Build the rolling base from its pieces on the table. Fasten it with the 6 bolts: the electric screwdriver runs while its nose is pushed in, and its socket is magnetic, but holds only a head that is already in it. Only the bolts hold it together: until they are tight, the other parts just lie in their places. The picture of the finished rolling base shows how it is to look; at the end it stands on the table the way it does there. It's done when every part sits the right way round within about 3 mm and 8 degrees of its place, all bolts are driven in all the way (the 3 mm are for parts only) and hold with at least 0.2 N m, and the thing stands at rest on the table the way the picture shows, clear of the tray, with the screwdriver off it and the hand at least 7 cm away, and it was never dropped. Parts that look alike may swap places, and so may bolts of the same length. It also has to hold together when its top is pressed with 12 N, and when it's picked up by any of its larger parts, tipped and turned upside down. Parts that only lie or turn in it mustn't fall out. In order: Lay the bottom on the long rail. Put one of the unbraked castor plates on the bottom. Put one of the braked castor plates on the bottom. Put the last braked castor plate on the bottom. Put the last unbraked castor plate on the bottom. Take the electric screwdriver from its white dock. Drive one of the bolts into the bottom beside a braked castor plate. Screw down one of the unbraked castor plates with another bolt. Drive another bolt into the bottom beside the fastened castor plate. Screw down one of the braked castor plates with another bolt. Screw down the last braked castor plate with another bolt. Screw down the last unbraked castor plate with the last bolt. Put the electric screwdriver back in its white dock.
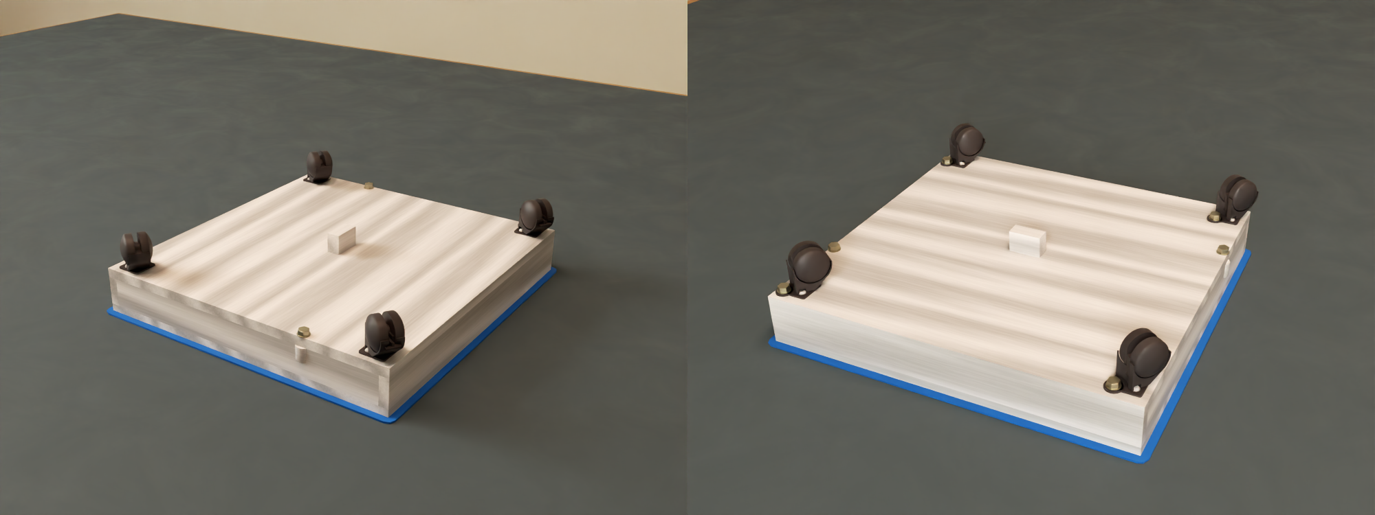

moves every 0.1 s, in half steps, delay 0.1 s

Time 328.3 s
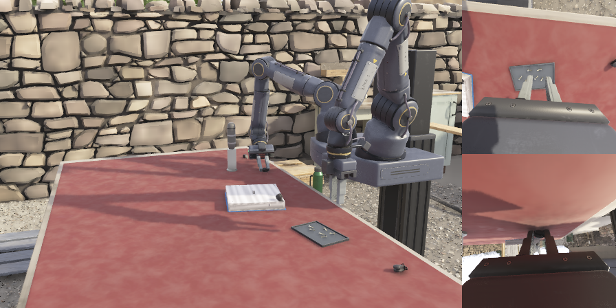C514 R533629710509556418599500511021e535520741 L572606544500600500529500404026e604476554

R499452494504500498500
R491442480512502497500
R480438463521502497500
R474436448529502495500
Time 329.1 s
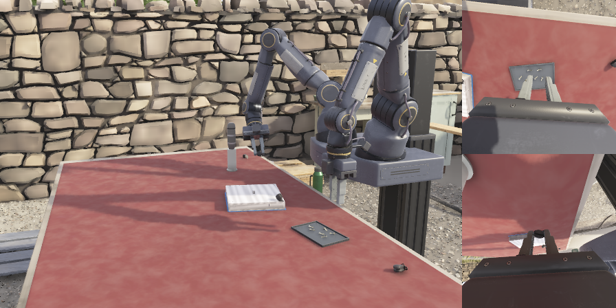C514 R525606696510577437600493507021e545488720 L572606544501600500529500404026e604476554

R463440435539506497500
R462452436539506497500
R462466436537506498500
R464482437537508498500
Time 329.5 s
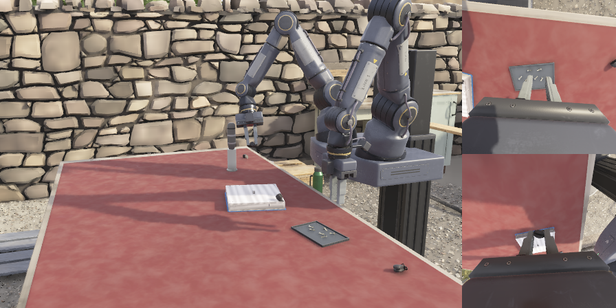C514 R517594682509591460600490500021e555475703 L572606544500600500529500404026e604476554

R463494435538508500500
R464508437538508502500e487512378
R464520437538508502500
R463532435538508502500
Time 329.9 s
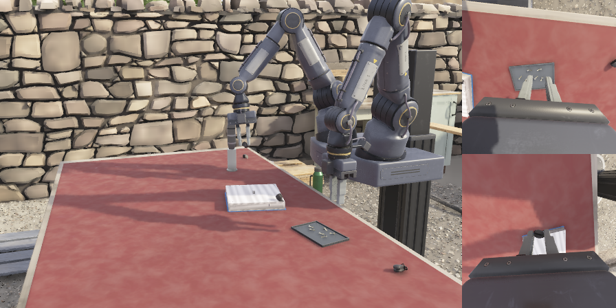C514 R509592669508599486599491492021e555475682 L572606544500600500529500404026e604476554

R464542437537508503500
R465548439537508505500
R464552437537508505500
R462550438537506505500
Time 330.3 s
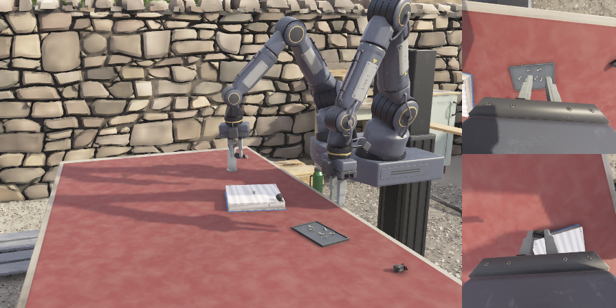C514 R501601655506599515599496484021e552487652 L572606544500600500529500404026e604476554

R465550444533506504500
R475552456527504505500
R484552474517502503500
R493548490
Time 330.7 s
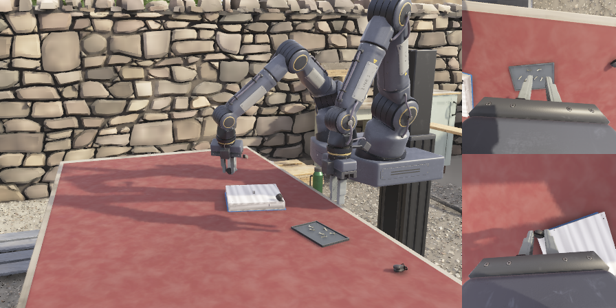C514 R494612643504592538598504480021e551508632 L572606544500600501529500404026e604476554

R499538498
R501520502498500501500
hold
hold
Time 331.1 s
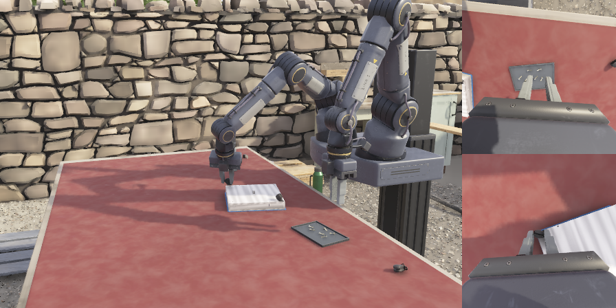C514 R493620641504591541598505480021e549516629 L572606544500600501529500404026e604476554

hold
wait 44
R501502502501502502500
R502504499503504501500
R501504497
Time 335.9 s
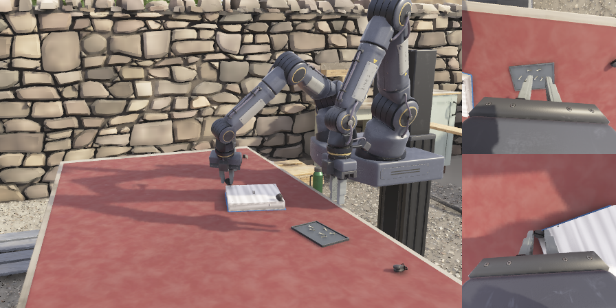C514 R493621641504591541598506479021e549516629 L572606544500600501529500404026e604476554

R502504499
R503504501500502500500
R501504502
R501504502
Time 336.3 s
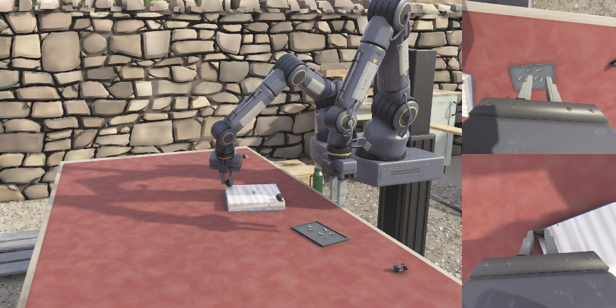C514 R493622640504591542597506477021e549518628 L572606544500600501529500404026e604476554

hold
hold
hold
hold
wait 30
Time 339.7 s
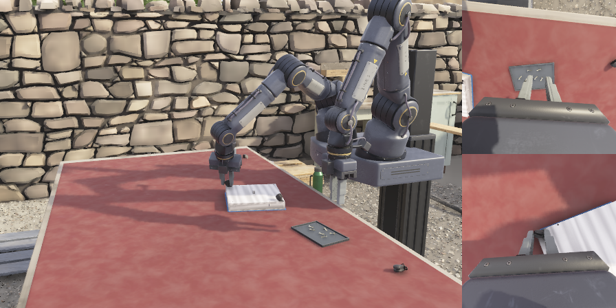C514 R493622640505590542597506477021e549518628 L572606544500600501529500404026e604476554

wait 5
R501502502498500501514
R501502502498500501509
hold
hold
hold
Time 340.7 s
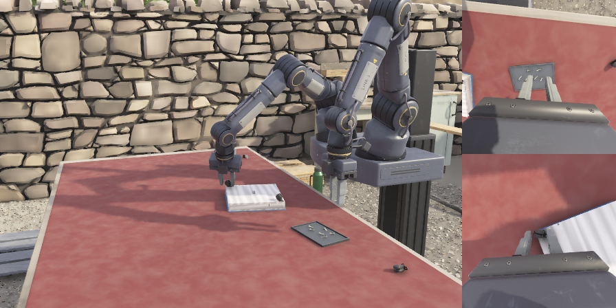C514 R493622640504591542597506477030e549518628 L572606544500600501529500404026e604476554

hold
hold
R501490497
R501478493
R500472491500500500505
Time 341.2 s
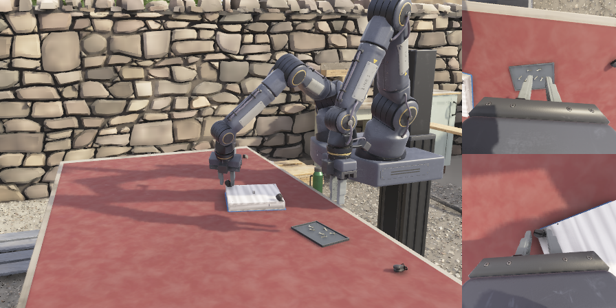C514 R493621639504591542597506477030e549518628 L572606544500600501529500404026e604476554

R500474491
R500484496
hold
R501498502500500500497
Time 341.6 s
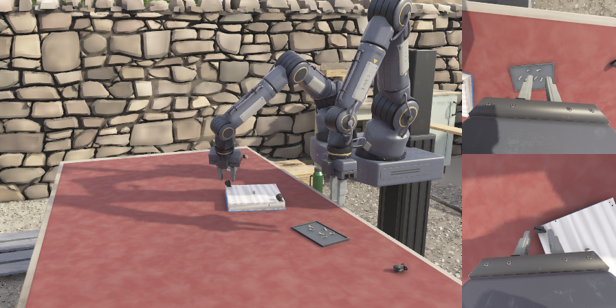C514 R493617638504591542597506477035e550515629 L572606544500600501529500404026e604476554

hold
hold
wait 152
R502494504 L502496499500496500500
R503476505 L505488491501482497500
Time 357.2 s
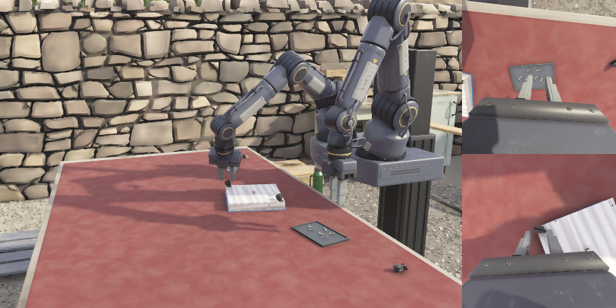C514 R493617638504591542597506477032e550515629 L572606544500600501529500404026e604476554

R502460514498500501500 L508478483504466494504
R509466547490500502500 L510468473505450491500
R512478578483500501500 L511462466503438488500
R513488595478500501500 L513460465502434486500
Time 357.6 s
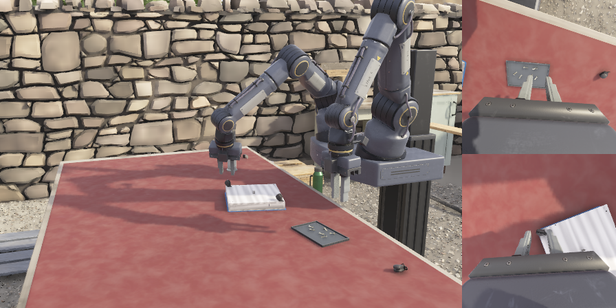C514 R493611642504592539597506477032e552508632 L573602540504600503551501414026e607475554

R513492600479500503500 L514460463501432484503
R516492601479500503500 L515460460500432482500
R517492602478500501500 L515460460500430482500
R516492601478500501500 L515464462498432481500
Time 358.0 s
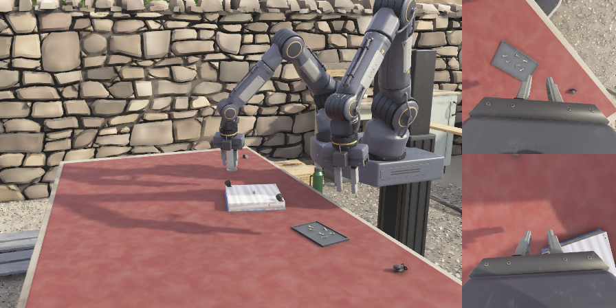C514 R496609663502597524597504476032e548494647 L576594531513599509586493450030e608474556

R516490601479500503500 L515468462495432480500
R514490597479500503500 L515476460494432478505
R515492588479500503500 L515482460493432477503
R512494567485500500500 L513492461491434476500
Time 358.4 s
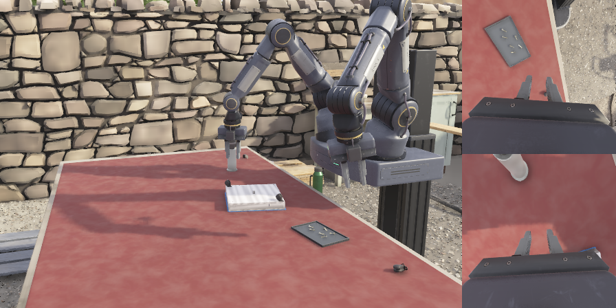C514 R499607684501600509597501476032e544485671 L579587522521597515598479499029e605475555

R508496545491500500500 L513498461489434476500
R506496522496500500500 L515508460488434475500
R503498507 L515514460488436475500
L514522458486436474500
